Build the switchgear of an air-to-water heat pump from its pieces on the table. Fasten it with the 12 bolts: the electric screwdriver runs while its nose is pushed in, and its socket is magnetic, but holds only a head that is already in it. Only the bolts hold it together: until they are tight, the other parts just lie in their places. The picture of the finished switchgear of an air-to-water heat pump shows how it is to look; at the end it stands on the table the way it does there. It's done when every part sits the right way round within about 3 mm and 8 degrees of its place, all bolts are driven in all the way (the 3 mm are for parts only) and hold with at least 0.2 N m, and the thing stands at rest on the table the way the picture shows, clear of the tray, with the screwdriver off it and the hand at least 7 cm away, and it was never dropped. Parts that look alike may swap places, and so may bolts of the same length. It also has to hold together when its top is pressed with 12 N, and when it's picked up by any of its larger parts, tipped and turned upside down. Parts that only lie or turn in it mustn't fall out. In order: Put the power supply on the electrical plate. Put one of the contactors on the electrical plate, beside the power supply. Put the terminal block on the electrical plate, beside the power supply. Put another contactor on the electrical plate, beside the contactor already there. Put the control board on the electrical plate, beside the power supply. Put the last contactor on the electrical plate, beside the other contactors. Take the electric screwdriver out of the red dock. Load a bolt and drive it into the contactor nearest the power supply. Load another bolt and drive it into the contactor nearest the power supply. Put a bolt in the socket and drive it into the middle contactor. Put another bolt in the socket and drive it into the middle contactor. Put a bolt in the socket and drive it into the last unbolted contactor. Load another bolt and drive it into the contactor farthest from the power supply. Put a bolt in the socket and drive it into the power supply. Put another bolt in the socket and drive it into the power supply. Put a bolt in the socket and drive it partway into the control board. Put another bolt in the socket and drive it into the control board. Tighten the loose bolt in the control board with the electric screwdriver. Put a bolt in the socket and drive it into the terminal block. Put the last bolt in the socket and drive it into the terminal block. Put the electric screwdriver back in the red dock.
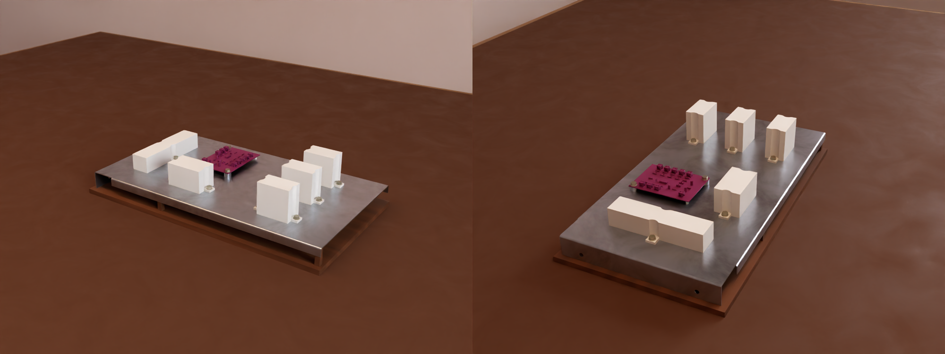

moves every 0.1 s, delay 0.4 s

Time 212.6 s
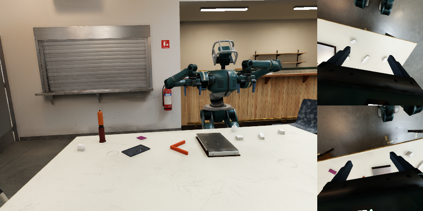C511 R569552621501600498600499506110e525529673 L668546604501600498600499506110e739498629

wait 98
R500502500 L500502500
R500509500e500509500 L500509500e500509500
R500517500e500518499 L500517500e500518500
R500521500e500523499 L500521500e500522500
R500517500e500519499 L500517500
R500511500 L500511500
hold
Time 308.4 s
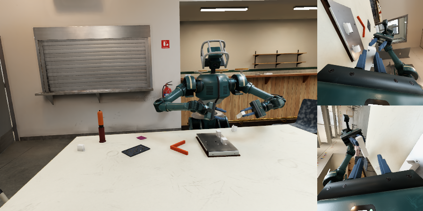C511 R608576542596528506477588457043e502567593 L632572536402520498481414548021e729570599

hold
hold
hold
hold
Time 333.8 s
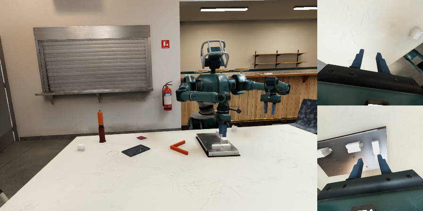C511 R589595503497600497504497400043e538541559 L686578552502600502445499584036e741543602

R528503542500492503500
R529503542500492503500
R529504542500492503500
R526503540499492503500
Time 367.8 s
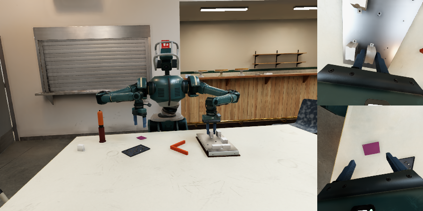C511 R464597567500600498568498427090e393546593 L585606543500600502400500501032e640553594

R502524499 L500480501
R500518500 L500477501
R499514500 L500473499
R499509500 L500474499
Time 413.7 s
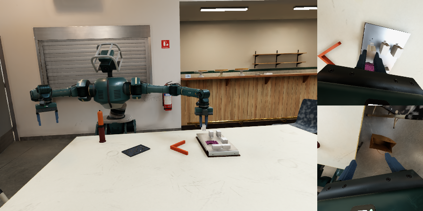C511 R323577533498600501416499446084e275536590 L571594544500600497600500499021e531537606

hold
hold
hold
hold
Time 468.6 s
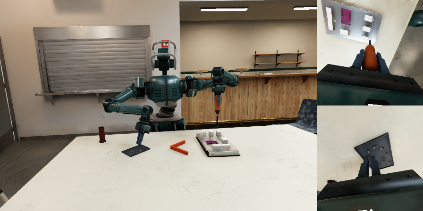C511 R463614522470593481552499414009e413556567 L595558550502600501500499600034e643523606

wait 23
L500504499
L500510499e500499501
L500515498
L500517498
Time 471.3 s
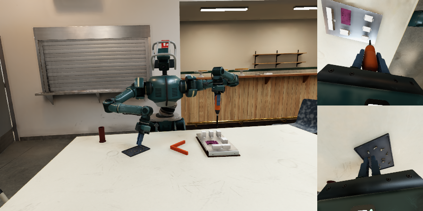C511 R463614522470593481552499414009e413556567 L595558550502600501500499600034e643523606

L499516498
L499512498
L500507499
L500502500
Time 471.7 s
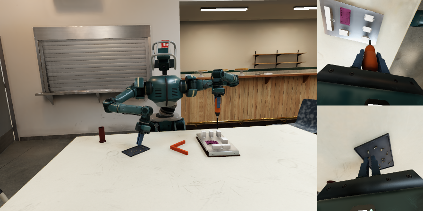C511 R463614522470593481552499414009e413556567 L595563549502600501500499600034e644523607

hold
hold
hold
hold
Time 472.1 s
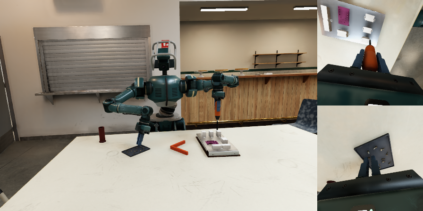C511 R463614522470593481552499414009e413556567 L595567549502600501500499600034e644525606

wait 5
L500500500
L500502499
L501503498
hold
L500500500
L500500502
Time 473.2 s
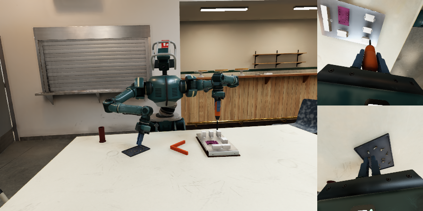C511 R463614522470593481552499414009e413556567 L595568549502600501500499600034e644525607

L499500502
L498500501
L498500499
L499500497
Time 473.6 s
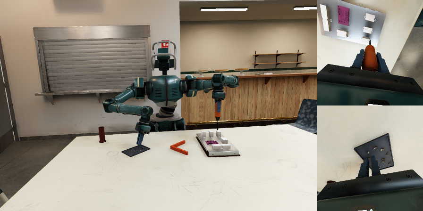C511 R463614522470593481552499414009e413556567 L595569548502600501500499600034e644526606

L501500497
L502499498
L502499500
L502500502
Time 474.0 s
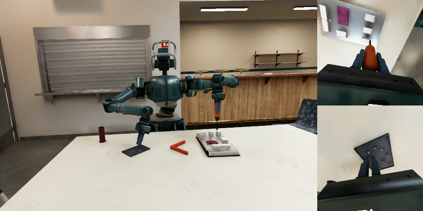C511 R463614522470593481552499414009e413556567 L595569548502600501500499600034e644526606

L501500503
L499500503
hold
L499500500
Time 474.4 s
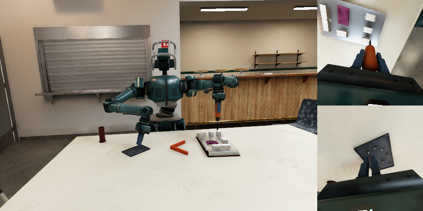C511 R463614522470593481552499414009e413556567 L596569548502600501500499600034e644526606

L499500498
L499501498500500500500
hold
L500500500
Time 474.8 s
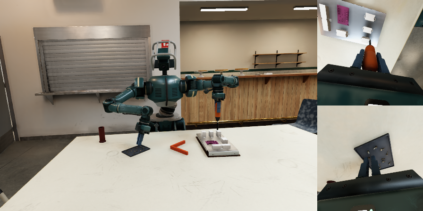C511 R463614522470593481552499414009e413556567 L595569549503600500500500600034e644526607

hold
L500499500
hold
Le499531494
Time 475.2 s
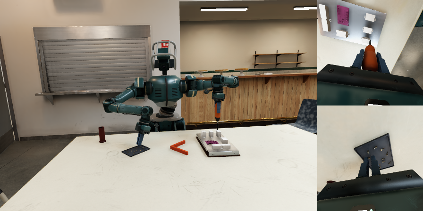C511 R463614522470593481552499414009e413556567 L595570548503600501500499600034e644526606

hold
hold
hold
hold
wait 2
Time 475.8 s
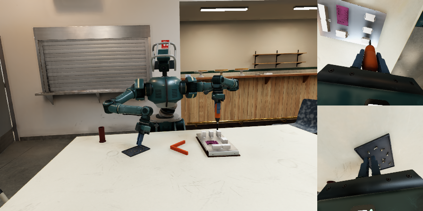C511 R463614523470593481552499414009e413558566 L595571548503600501500499600034e644534605

hold
hold
hold
hold
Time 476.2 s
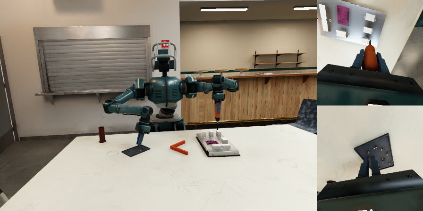C511 R463614522470593481552499414009e413558566 L595570548503600501500499600034e644534605

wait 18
R500500500499499501500 L500500500
R500502500498496504500 L500502500
R500504500496493506500 L500504500
R500505500495492507500 L500506500
R500506501496493506500 L500508499
R501508501498496504500 L500507499
R501508501
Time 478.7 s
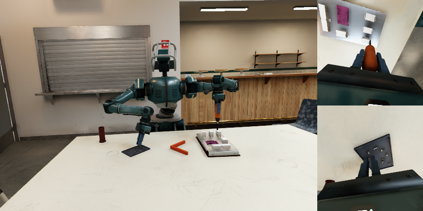C511 R463614522468592478555499416009e413558566 L595571548503600501500499600034e644534605

hold
R500501500500500500503
R500501500500500500503
R500501499500500500503
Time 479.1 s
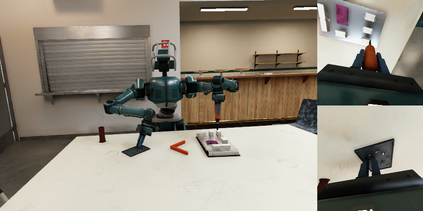C511 R463617523463588470562499421009e414559566 L595572548503600501500499600034e644534605

R500501499500500500495
hold
hold
R500501500501500498500
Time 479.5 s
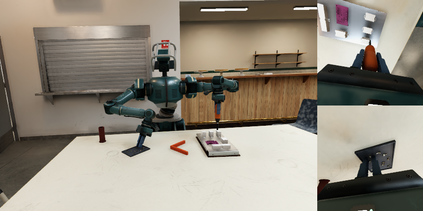C511 R463618523463588470562499421013e414559566 L595572548503600501500499600034e644534605

R501502500506500493500
R503503501511500486500
R503504501515500481500
R502504501516500479500
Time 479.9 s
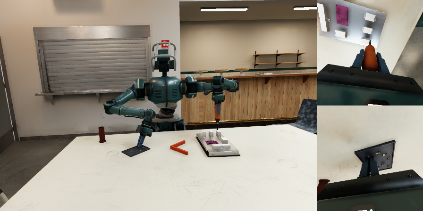C511 R463618523463588470562499421004e414559566 L595572548503600501500499600034e644534605

R502504501513500482500
R501504501509500487500
R501503500505500493500
R500503500502500498495
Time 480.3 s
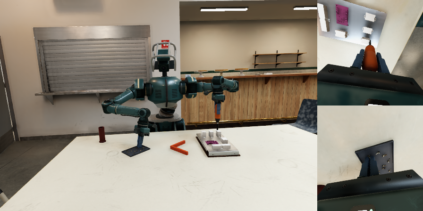C511 R464618523483598486561499421004e410559569 L595572548503600501500499600034e644534605

hold
hold
hold
hold
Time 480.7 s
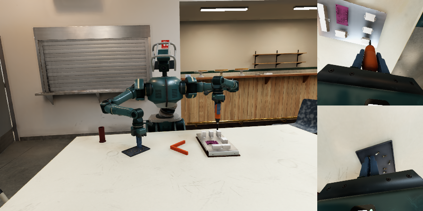C511 R465619523500600498561498421004e407559571 L595572548503600501500499600034e644534605

hold
hold
hold
hold
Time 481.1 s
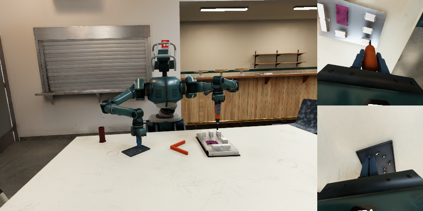C511 R465619524499600498561499421002e407559571 L595572548503600501500499600034e644534605

hold
hold
hold
hold
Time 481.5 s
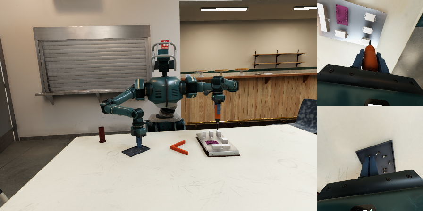C511 R465619524499600498561499421002e407559571 L595572548503600501500499600034e644534605

hold
hold
hold
hold
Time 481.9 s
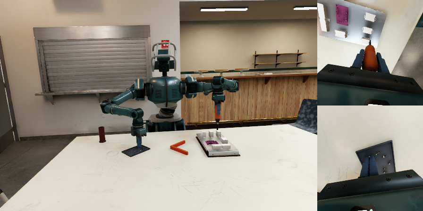C511 R465619524499600498561498421002e407559571 L595572548503600501500499600034e644534605

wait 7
L500502499
L500499499
L500496499
hold
hold
hold
hold
hold
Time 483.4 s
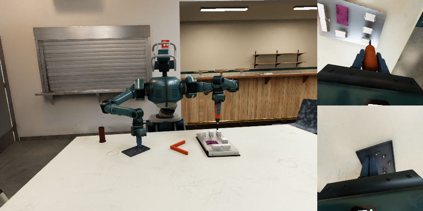C511 R465619524499600498561499421002e407559571 L595572548502600501500499600034e644534605

hold
hold
hold
hold
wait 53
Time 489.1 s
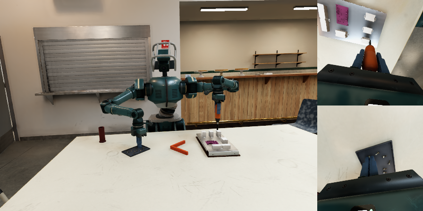C511 R465619523499600498561499421002e407559571 L595572548502600501500499600034e644534605

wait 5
R500501500
R499497500
R499490501
R500479500500500500500
R506472500500501498500 L500497500
R522472501501504490500 L500494500
R538477502502508481500 L500490500
R552484504504511474500 L500486501
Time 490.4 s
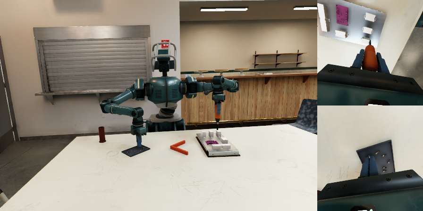C511 R465616524499600498561499421002e407558571 L595572548502600501500499600034e644534605

R559491505505513471500 L499482502
R562494505506513469500 L497473502
R562494504507512469500 L491467499
R561493505509511468500 L475470492e487485474
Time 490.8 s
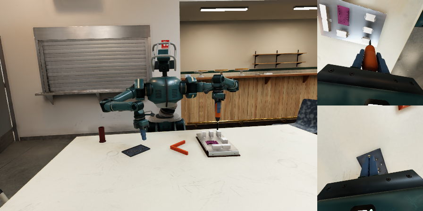C511 R476605524517598499553490416002e407556570 L595569548502600501500499600034e643534605

R559491506510510469500 L461479485e480478466
R558490506511510469500 L453484482e474472464
R558490506512509469500 L450485482e471473465
R556490506512507470500 L451485483e468472468
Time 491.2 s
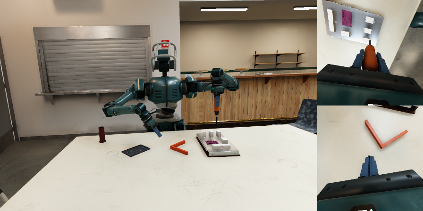C511 R502602527558582502530481407002e411565571 L592558548502600500500500600034e642531602

R552491505511505472500 L452485483
R544493504509504478500 L452485483
R535496503507503485500 L453486484
R527499503504501492500 L459490485e465487478
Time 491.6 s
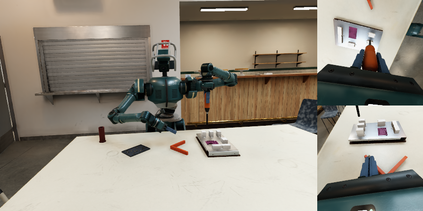C511 R527598529588548504510489401002e419578574 L573551540503600501500499600034e632521587

R520501502502500496500 L468496488
R511501501 L482506493
L492512497
L498509500
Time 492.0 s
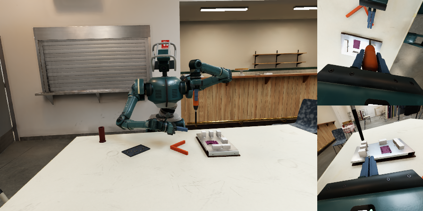C511 R544595531598521504504500400002e432591577 L553545533503600501500499600034e617513574

R500500500
hold
hold
hold
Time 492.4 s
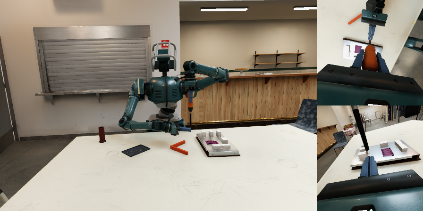C511 R548595532598519504504501400002e437592577 L546548530503600501500499600034e609512569

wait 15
L500502500
L500507499
L501509499
L501507499
L500505500
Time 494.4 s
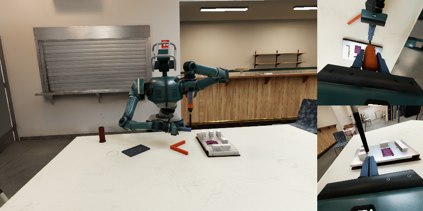C511 R548595531598519504504500400002e437592577 L546549531503600501500499600034e609512569

L500505500
L500507500
L500508500
L499507500
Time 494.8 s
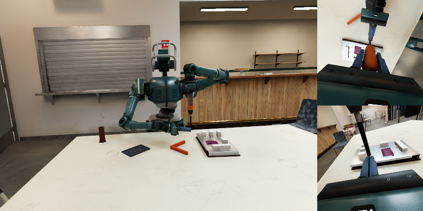C511 R548595531598520504504500400002e437592577 L546552530503600501500499600034e610514569

hold
hold
L500503499
hold
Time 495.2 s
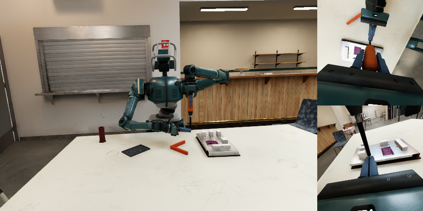C511 R548596531598521504504501400002e436592577 L546554530502600501500499600034e610515569

L499503500
L498501501
L499496501
L499496500
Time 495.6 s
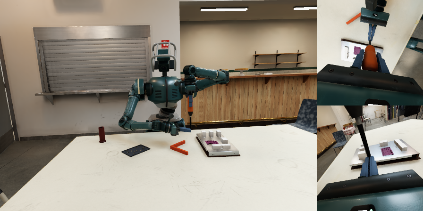C511 R548596531598520504504500400002e436592577 L546554530503600501500499600034e610515568

L499498500
hold
hold
hold
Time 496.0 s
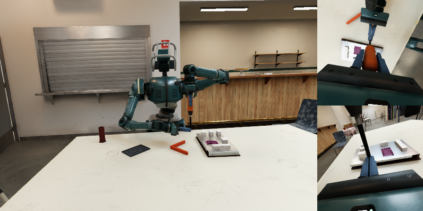C511 R548595531598520504504500400002e437592577 L546553530503600501500499600034e610515568

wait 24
R500500501500500500514
R500500501500500500508
hold
hold
